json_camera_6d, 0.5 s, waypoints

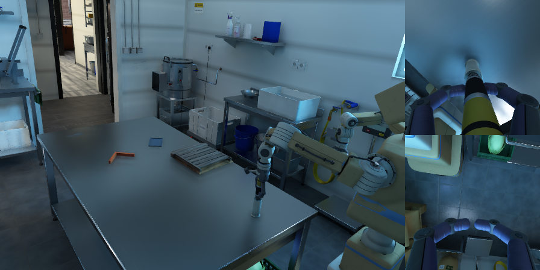R 766 201 1732, -8 92 37, -69 -32 65, 6, tips 0 -12 130, 0 11 130. L 269 281 1428, -6 91 41, -7 -41 91, 23, tips 0 23 131, 0 -17 129. Base. Camera 894, 7 -93 -37
{"right": {"position": [0.766, 0.201, 1.732], "rotation": [-0.719, 0.208, -0.663, -0.691, -0.318, 0.649], "gripper": 0.006, "thumb": [0.000, -0.012, 0.130], "index": [0.000, 0.011, 0.130]}, "left": {"position": [0.269, 0.281, 1.428], "rotation": [-0.995, -0.031, -0.090, -0.069, -0.414, 0.908], "gripper": 0.023, "thumb": [0.000, 0.023, 0.131], "index": [0.000, -0.017, 0.129]}, "base": [0.000, 0.000, 0.000]}

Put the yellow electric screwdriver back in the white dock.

{"right": {"position": [0.766, 0.201, 1.732], "rotation": [-0.719, 0.207, -0.664, -0.691, -0.318, 0.649], "gripper": 0.006, "thumb": [0.000, -0.012, 0.130], "index": [0.000, 0.011, 0.130]}, "left": {"position": [0.269, 0.286, 1.429], "rotation": [-0.995, -0.031, -0.090, -0.069, -0.414, 0.907], "gripper": 0.009, "thumb": [0.000, 0.006, 0.123], "index": [0.000, 0.008, 0.108]}, "base": [0.000, 0.000, 0.000]}
